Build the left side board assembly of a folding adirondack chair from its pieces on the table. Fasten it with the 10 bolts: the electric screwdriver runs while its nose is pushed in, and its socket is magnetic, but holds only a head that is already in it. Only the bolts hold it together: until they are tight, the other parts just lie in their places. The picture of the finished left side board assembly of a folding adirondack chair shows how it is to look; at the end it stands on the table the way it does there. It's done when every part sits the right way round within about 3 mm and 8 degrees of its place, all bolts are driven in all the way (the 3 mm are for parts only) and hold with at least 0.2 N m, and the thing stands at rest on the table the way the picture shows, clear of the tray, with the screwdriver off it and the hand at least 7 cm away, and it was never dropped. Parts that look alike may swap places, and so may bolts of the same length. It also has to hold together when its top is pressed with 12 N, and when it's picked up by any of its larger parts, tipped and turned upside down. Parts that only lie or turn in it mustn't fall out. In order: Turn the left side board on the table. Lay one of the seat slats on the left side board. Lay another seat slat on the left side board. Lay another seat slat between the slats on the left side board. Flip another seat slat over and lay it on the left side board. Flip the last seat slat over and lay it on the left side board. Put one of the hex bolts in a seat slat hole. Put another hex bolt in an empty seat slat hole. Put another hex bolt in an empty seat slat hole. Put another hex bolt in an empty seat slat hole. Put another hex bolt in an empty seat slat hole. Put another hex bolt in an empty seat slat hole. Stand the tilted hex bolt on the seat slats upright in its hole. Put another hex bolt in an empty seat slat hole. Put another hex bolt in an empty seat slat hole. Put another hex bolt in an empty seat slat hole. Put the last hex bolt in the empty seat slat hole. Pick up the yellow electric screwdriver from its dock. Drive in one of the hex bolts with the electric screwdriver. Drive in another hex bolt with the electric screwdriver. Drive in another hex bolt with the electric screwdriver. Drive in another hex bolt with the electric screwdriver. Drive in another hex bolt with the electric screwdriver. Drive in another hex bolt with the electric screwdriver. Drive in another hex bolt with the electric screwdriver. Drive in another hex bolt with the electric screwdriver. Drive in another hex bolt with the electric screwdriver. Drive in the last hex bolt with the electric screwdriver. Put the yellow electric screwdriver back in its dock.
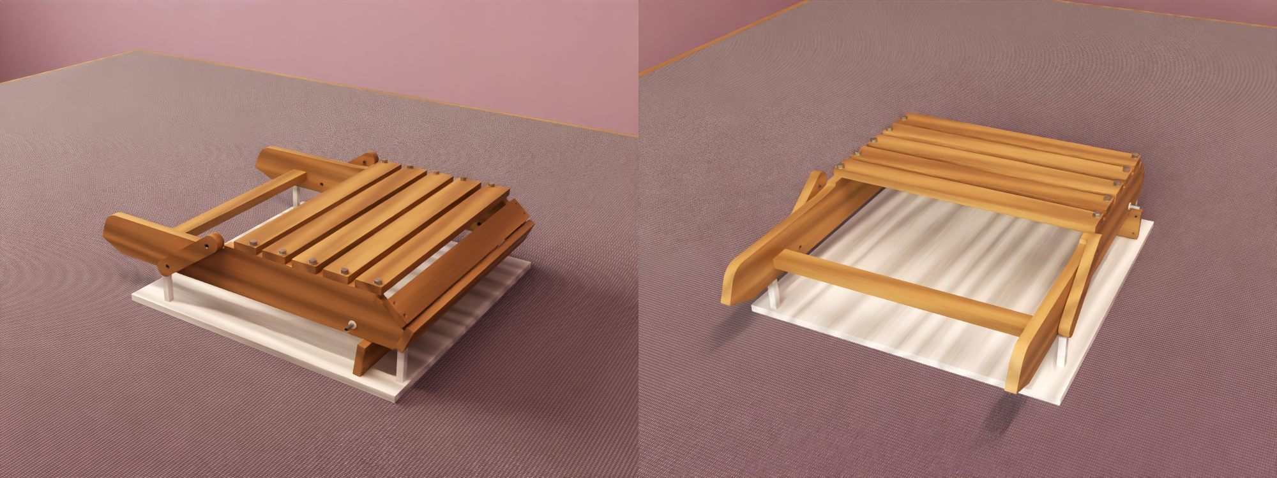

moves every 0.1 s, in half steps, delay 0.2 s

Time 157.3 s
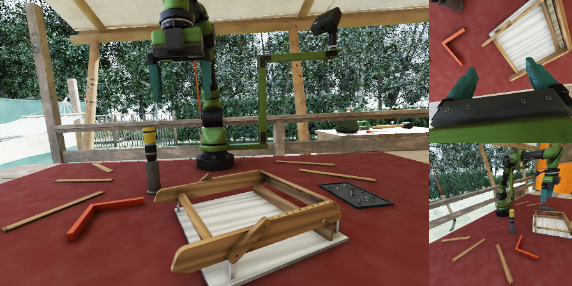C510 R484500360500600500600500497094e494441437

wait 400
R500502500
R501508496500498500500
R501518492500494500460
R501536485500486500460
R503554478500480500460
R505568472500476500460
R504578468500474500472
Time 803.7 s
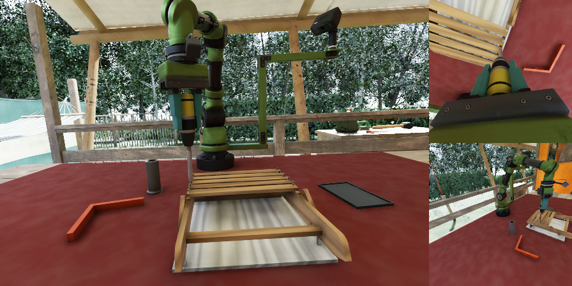C510 R485514363500600501415500447034e503442436

R500508500e508502496
hold
hold
hold
hold
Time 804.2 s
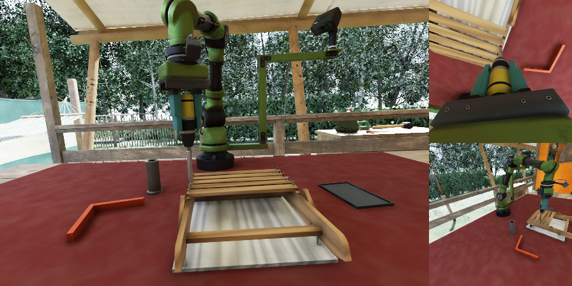C510 R485515363500600501415500447034e504442436

R499508502
hold
hold
hold
hold
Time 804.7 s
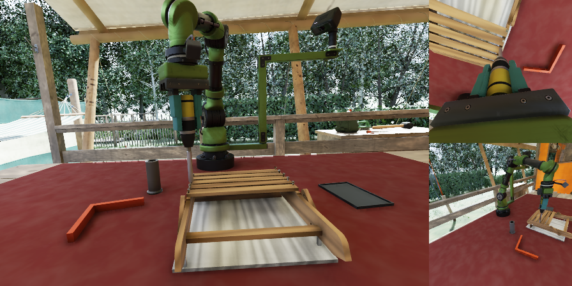C510 R485515363500600500415500447034e504442436

R500508500
hold
hold
hold
R499508502
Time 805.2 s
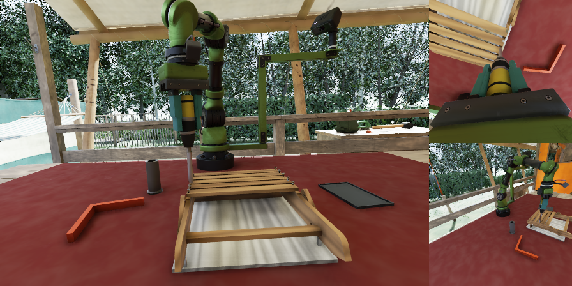C510 R485515363500600501415500447034e504442436

hold
R500508500
hold
R500508500
hold
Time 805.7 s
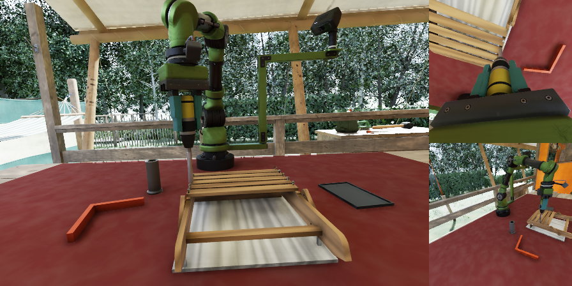C510 R485515363500600501415500447034e504442436

hold
R500508500
hold
hold
hold
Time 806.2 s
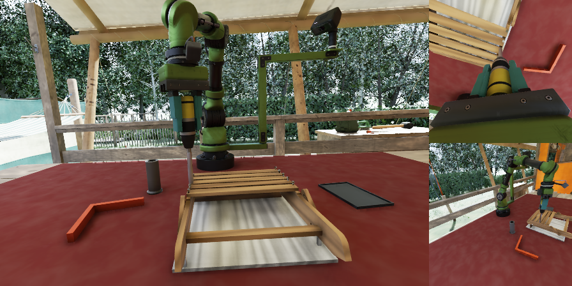C510 R485515363500600501415500447034e504442436

hold
hold
hold
hold
R500508500
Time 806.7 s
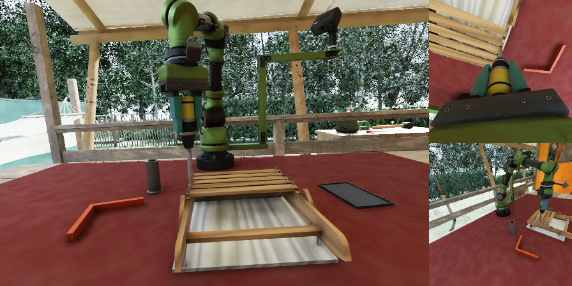C510 R485516363500600501415500447034e504442436

hold
hold
hold
hold
hold
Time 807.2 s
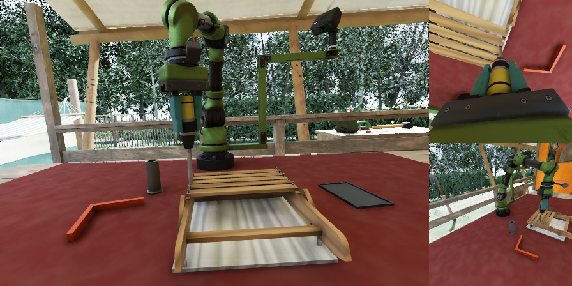C510 R485516363500600501415500447034e504442436

hold
hold
R506506506496500507500
R520500515488500519500
R531498521483500528500
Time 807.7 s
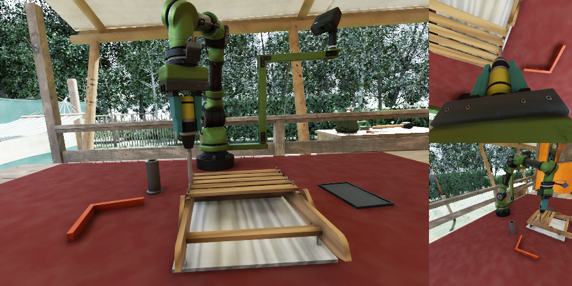C510 R485516363499600500415500447034e504442436

R533504521481500532500
R533510521482500530500
R531512521482500530500
R522508516486500523500
R508496507
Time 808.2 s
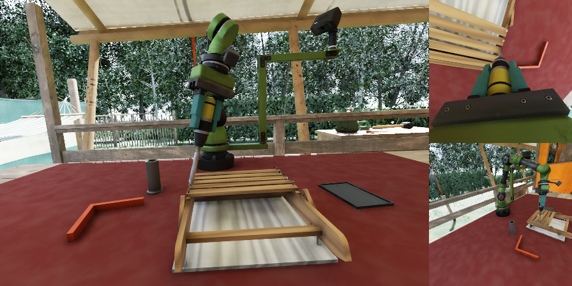C510 R493516367475596485419471449034e507437450

R496486499501500498500
R492482493504500493500
R483480482509500484500
R471480472516500476500
R464484463521500469500
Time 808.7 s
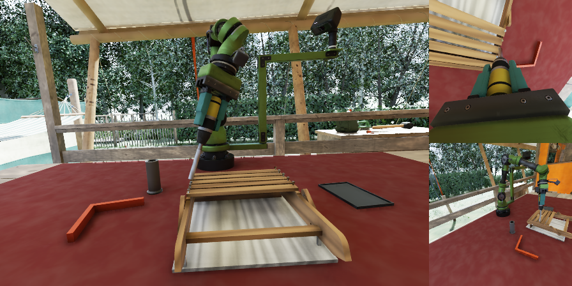C510 R494514368469593482421464450034e506436453

R461488458519500466500
R466494462516500471500
R475498473513500479500
R486498485508498488500
R496498494
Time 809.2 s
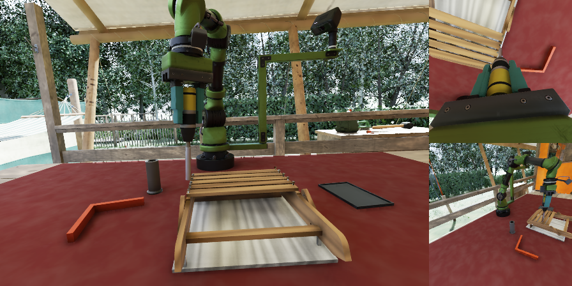C510 R485511359496600498415496448034e506442436

hold
hold
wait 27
R501500498
R504502493
R508504490
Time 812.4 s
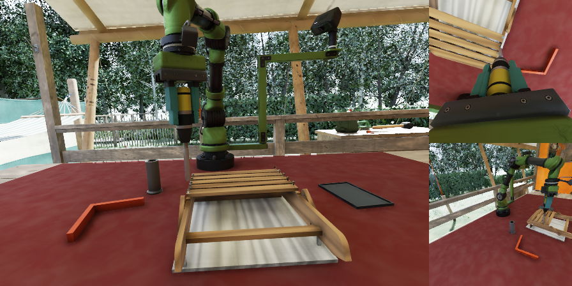C510 R484511357500600501415500447034e505444432

R507506492
R503506497
R500504500
R499502502
R500502500
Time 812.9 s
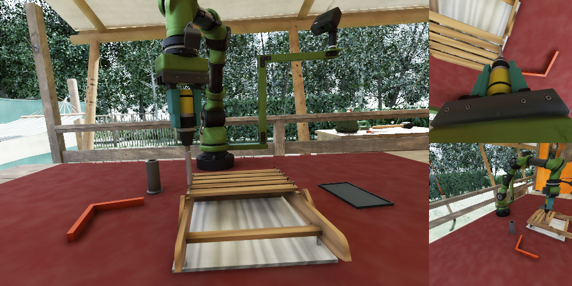C510 R485513356500600501415500447034e505445430

R500502500
hold
R500504500
hold
hold
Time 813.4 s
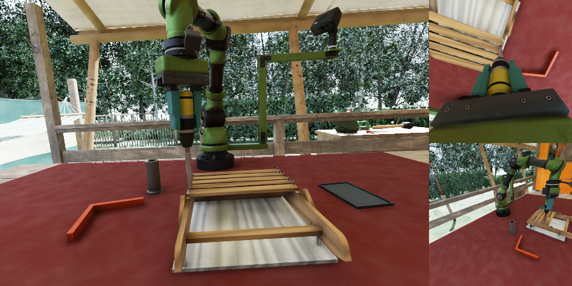C510 R485514356500600500415500447034e505445430

R500506500
hold
hold
hold
R500506500
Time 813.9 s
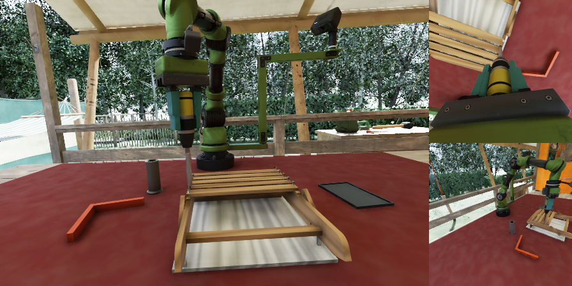C510 R485514356500600501415500447034e505446430

hold
hold
R500506500
hold
hold
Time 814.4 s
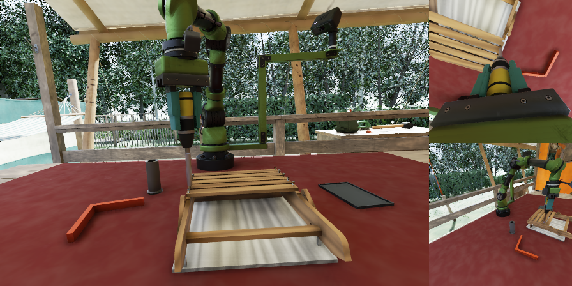C510 R485514356500600501415500447034e505446430

R500508500
hold
hold
hold
hold
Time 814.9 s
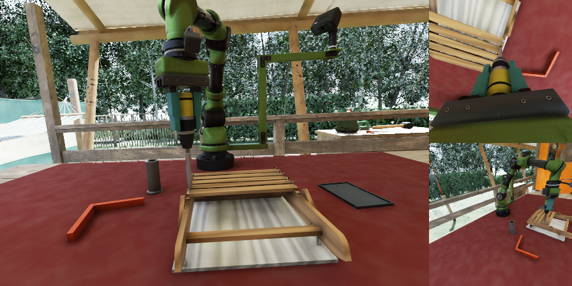C510 R485514356500600501415500447034e505446430

R499508502
hold
R500508500
hold
hold
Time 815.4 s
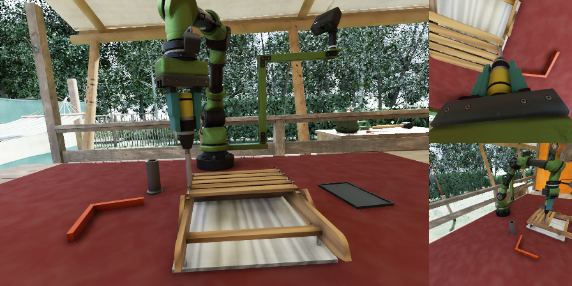C510 R485514356500600500415500447034e505445430

hold
hold
R500508500
hold
hold
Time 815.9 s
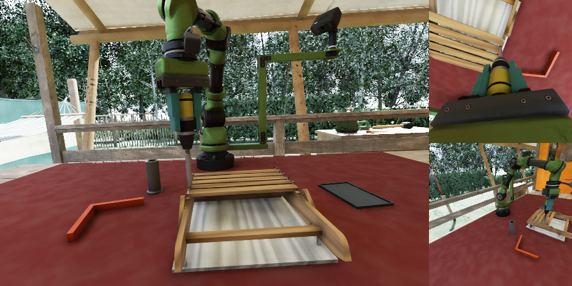C510 R485515356500600501415500447034e505446430

R500508500
hold
hold
R500508500
hold
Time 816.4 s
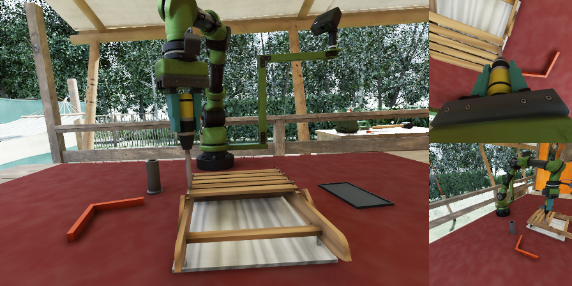C510 R485515356500600501415500447034e505446429

hold
R500508500
hold
R502508501
hold
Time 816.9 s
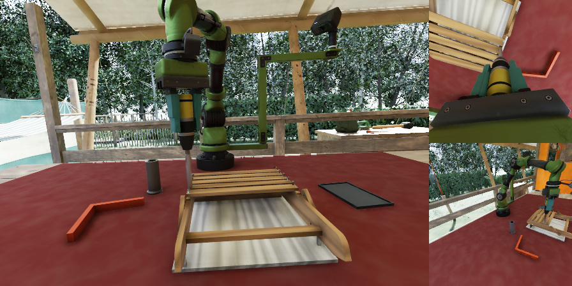C510 R485515356500600501415500447034e505446429

R500508500
R500510500
hold
hold
hold
